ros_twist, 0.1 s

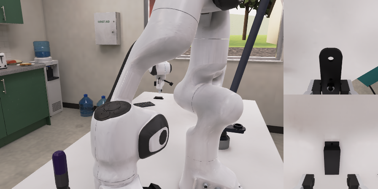R 495 -705 70, 0 0 -100, -9 100 0, 46. L 201 735 131, 0 0 -100, -73 68 0, 25. Camera 17 1080 545, 33 -91 -26, -94 -34 -1

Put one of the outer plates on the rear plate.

right_twist: {linear: {x: 0.000, y: 0.000, z: 0.000}, angular: {x: 0.00, y: 0.00, z: 0.00}}
right_gripper: {position: 0.046}
left_twist: {linear: {x: 0.005, y: -0.003, z: 0.255}, angular: {x: 0.00, y: 0.00, z: 0.00}}
left_gripper: {position: 0.020}
